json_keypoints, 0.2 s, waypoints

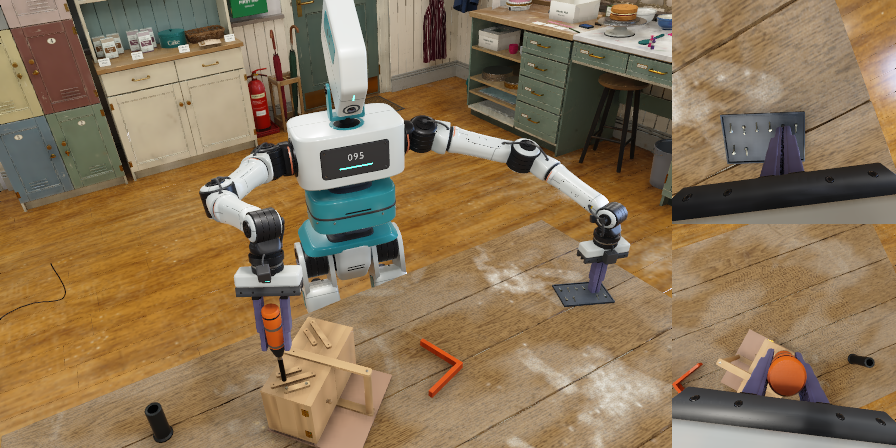R 662 -329 1067, 25 -8 -97, -31 -95 0, 37. L 452 635 775, 0 0 -100, 11 99 0, 2. Base. Camera 1455 -338 1854, -82 16 -55, 25 97 -8
{"right": {"points": [632.4, -319.7, 1183.2, 670.9, -301.8, 1067.5, 653.5, -355.8, 1067.2]}, "left": {"points": [452.4, 634.7, 895.0, 453.5, 645.8, 775.0, 451.1, 624.1, 775.0]}, "base": [0.0, 0.0, 0.000]}

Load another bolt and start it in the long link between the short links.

{"right": {"points": [632.4, -320.9, 1178.4, 664.6, -319.0, 1062.4, 658.3, -338.5, 1062.2]}, "left": {"points": [452.1, 635.6, 895.0, 453.1, 645.9, 775.0, 450.9, 625.6, 775.0]}, "base": [-0.1, 0.0, 0.000]}
